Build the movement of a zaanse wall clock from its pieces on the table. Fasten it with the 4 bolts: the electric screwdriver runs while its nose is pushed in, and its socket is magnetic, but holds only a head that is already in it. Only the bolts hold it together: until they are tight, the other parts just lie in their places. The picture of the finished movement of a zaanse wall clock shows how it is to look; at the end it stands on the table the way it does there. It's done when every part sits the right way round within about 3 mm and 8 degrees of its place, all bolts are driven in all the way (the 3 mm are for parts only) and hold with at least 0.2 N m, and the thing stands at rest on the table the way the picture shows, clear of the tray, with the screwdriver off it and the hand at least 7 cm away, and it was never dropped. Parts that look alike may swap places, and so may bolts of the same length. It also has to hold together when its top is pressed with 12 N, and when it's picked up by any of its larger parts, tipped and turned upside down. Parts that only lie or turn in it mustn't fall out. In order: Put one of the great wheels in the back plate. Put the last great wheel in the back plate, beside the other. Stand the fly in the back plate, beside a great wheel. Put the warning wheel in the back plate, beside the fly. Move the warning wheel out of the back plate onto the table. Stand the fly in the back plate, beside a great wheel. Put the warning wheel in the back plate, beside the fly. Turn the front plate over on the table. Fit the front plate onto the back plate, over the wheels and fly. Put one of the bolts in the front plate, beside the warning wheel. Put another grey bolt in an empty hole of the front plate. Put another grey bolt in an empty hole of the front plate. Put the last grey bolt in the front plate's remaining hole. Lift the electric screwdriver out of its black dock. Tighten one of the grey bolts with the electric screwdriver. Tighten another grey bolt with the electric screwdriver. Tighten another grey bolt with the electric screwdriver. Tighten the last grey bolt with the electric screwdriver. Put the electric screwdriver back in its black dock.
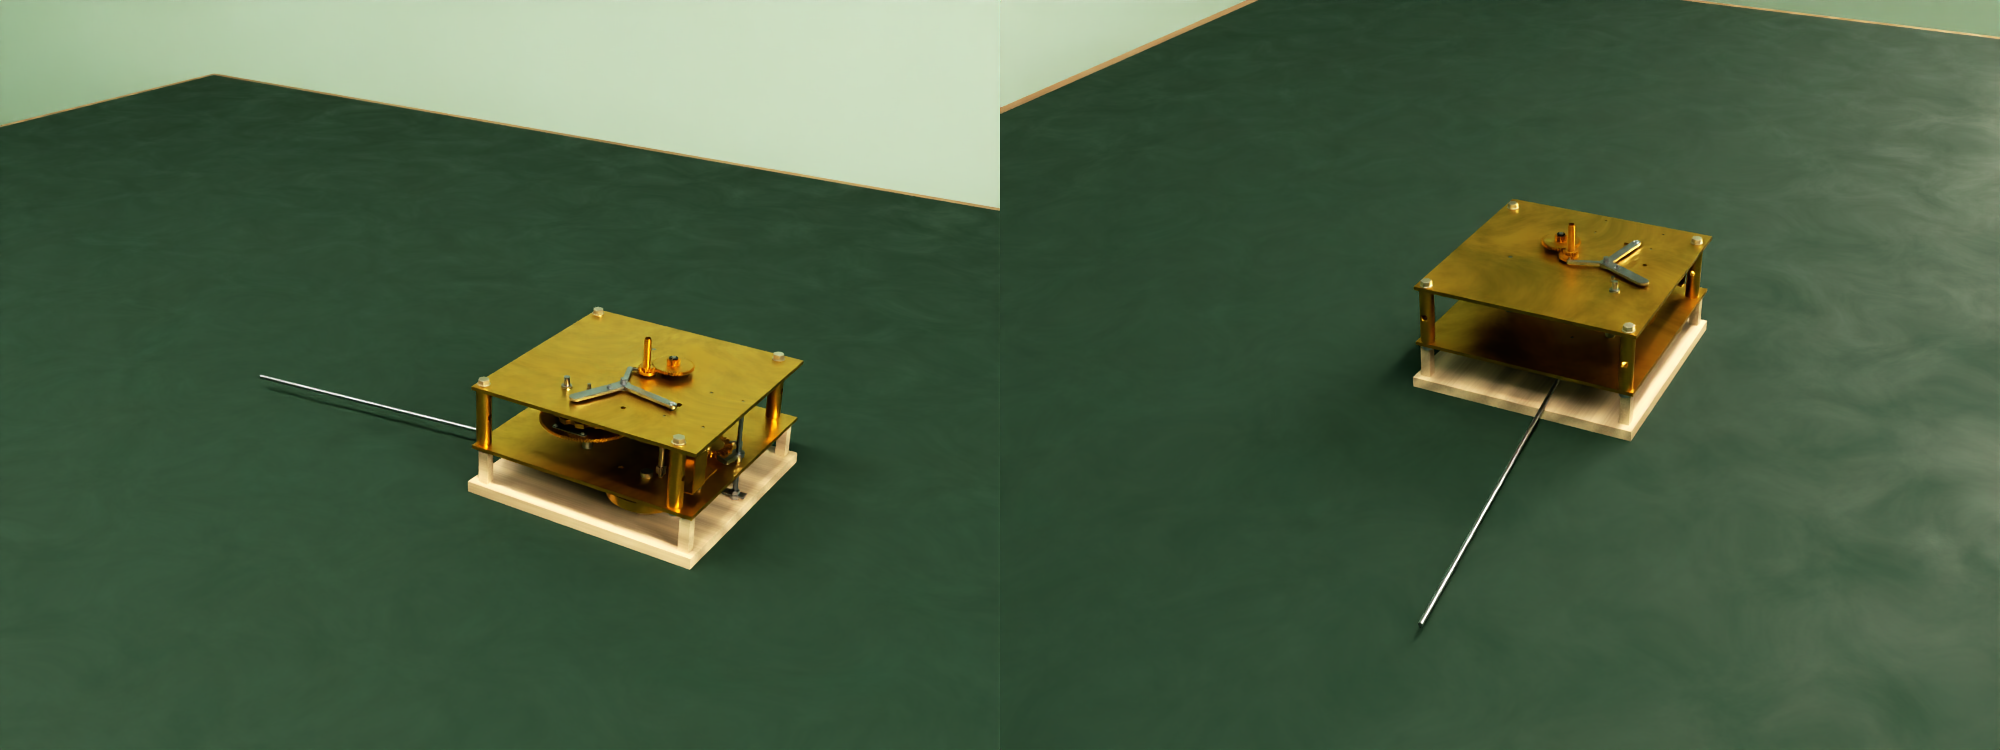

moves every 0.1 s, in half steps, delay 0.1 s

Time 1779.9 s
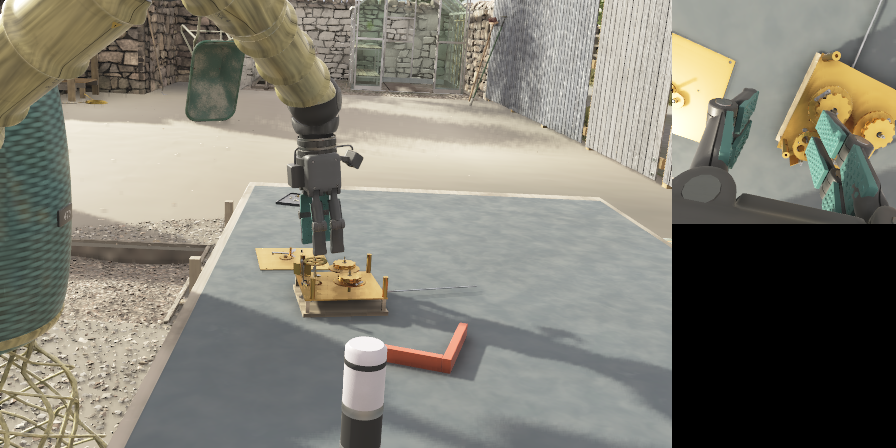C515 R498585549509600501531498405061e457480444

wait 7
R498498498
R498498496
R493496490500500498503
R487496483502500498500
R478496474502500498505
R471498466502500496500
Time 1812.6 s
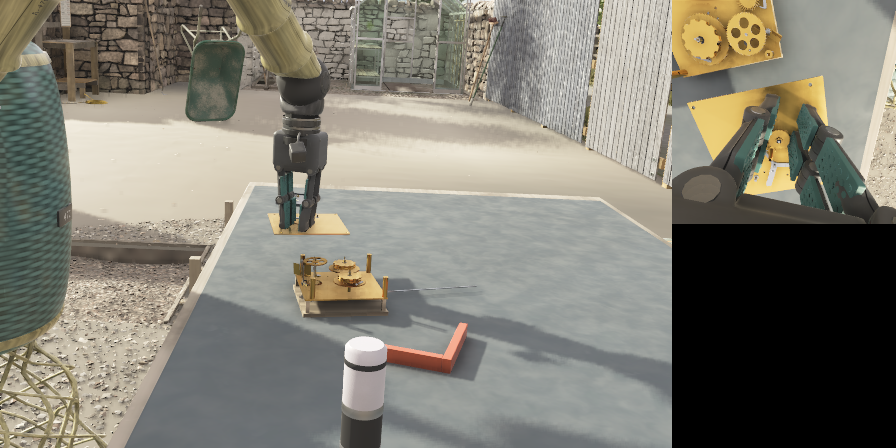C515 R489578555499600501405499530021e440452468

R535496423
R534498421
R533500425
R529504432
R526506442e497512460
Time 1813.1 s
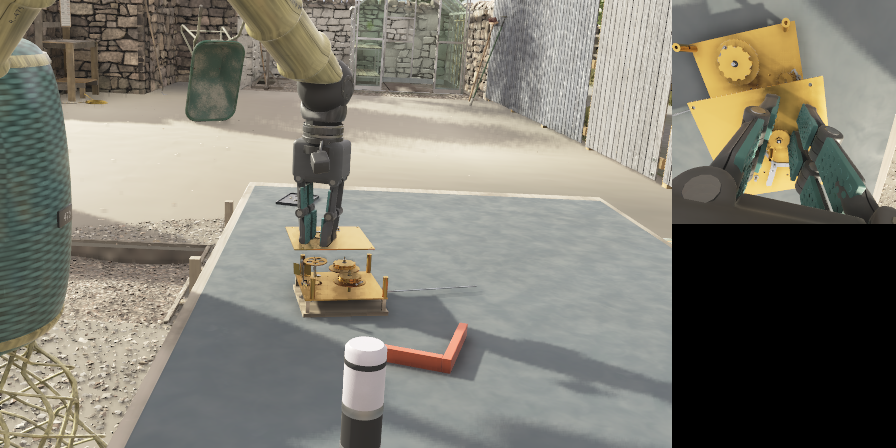C515 R497578536499600501405499530021e438455455

R519508459
R512512473500500498500
R505512488
R500506498
hold
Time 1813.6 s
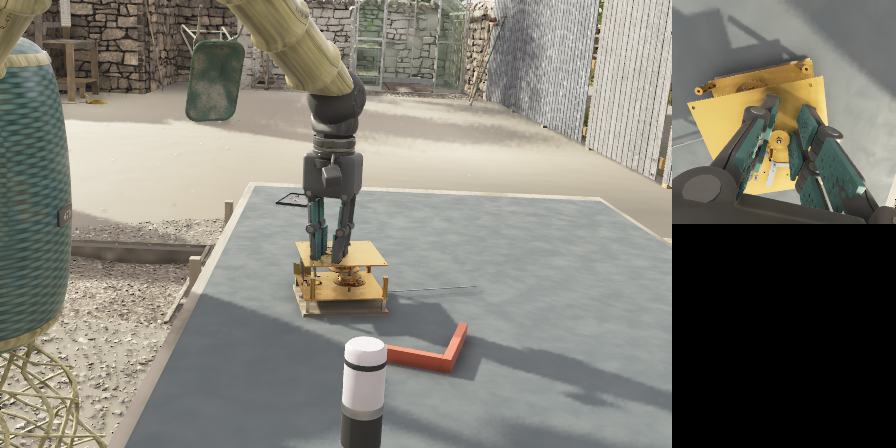C515 R501582527500600500405500530021e438457448

hold
hold
hold
R500498502
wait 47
R500496500498500498500
R500496498498500496500
R498494498495498492500
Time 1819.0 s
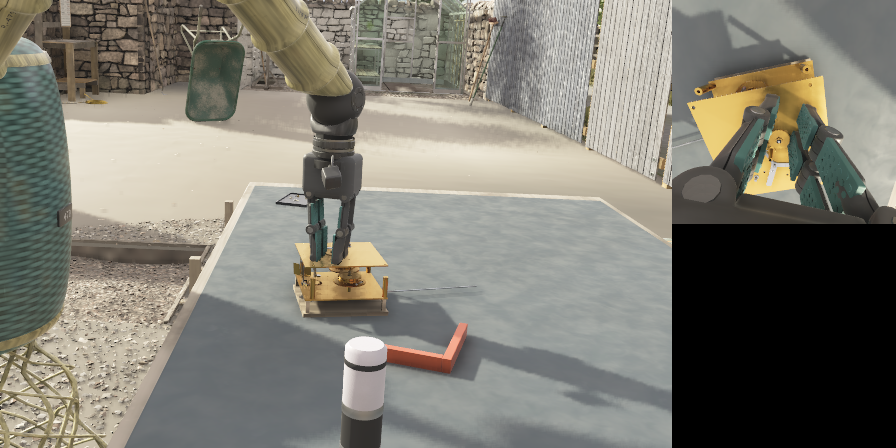C515 R501582527501600499405501530021e438457449

R498492496493496488500e483482517
R500490496491494487500
R500492496491494485500
R500492496491496487500
R498496498493496490500
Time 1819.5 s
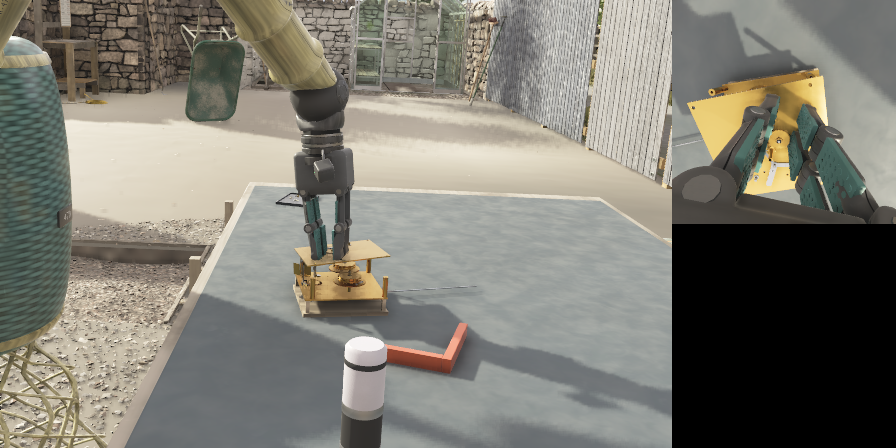C515 R501580526512599492404514526021e434451455

R498498498496498494500
R500500498
hold
hold
hold
hold
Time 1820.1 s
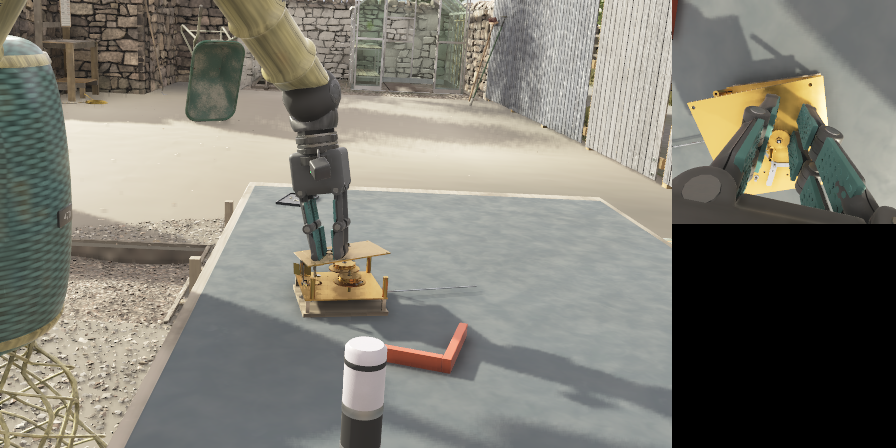C515 R501580525516598489405518524021e432449459

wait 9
R498500502
hold
R500500500
R500500500
R500502500
hold
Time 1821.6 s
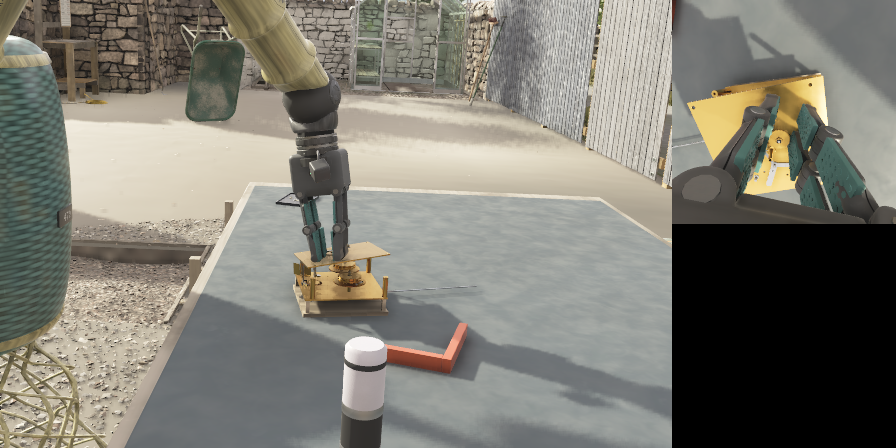C515 R501581525516598489405518524021e432449459

R498500502
R498500502
R500502500
R500502500
R500502500
R500498500500500500500
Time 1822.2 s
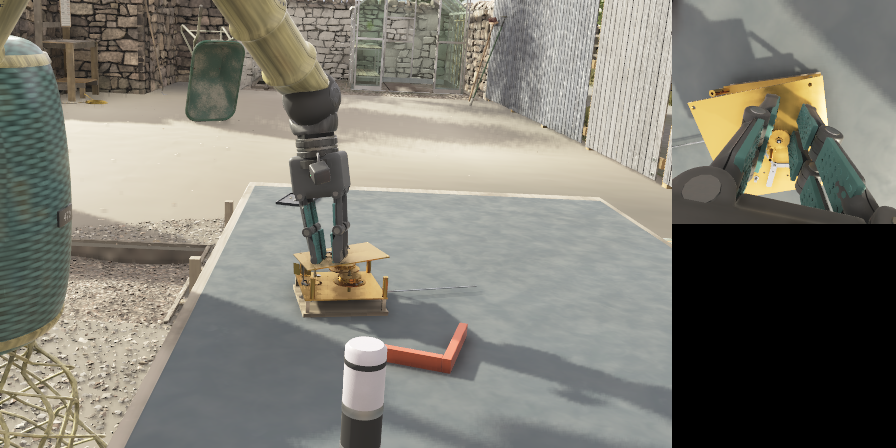C515 R501582525515598490405517524021e433449459

hold
hold
R500498502500500498500
hold
R500498500
